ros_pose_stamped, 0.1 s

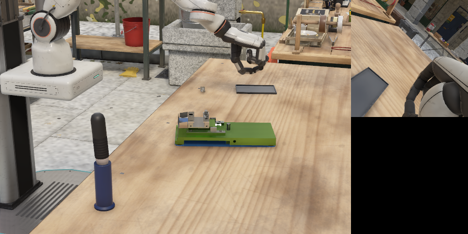R 813 70 852, 20 6 -98, 91 37 21, 0, tips 24 58 154, 27 74 156, 10 64 89, -14 61 80, -31 60 72. Base. Camera 1146 -1914 1415, -28 90 -34, 95 30 0
pose: {position: {x: 0.8128, y: 0.0705, z: 0.8515}, orientation: {x: 0.557, y: 0.824, z: 0.079, w: 0.068}}
gripper: {position: 0.0000}
thumb: {thumb_x: 0.0244, thumb_y: 0.0582, thumb_z: 0.1542}
index: {index_x: 0.0266, index_y: 0.0743, index_z: 0.1560}
middle: {middle_x: 0.0096, middle_y: 0.0644, middle_z: 0.0892}
ring: {ring_x: -0.0141, ring_y: 0.0612, ring_z: 0.0796}
little: {little_x: -0.0313, little_y: 0.0597, little_z: 0.0720}
base: {forward: 0.0000, left: 0.0000, turn_left: 0.000}

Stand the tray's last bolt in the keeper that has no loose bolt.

pose: {position: {x: 0.8171, y: 0.0330, z: 0.8564}, orientation: {x: 0.616, y: 0.778, z: 0.084, w: 0.090}}
thumb: {thumb_x: 0.0251, thumb_y: 0.0626, thumb_z: 0.1516}
index: {index_x: 0.0273, index_y: 0.0700, index_z: 0.1537}
middle: {middle_x: 0.0096, middle_y: 0.0645, middle_z: 0.0892}
ring: {ring_x: -0.0143, ring_y: 0.0615, ring_z: 0.0794}
little: {little_x: -0.0308, little_y: 0.0597, little_z: 0.0719}
base: {forward: 0.0000, left: -0.0001, turn_left: 0.000}
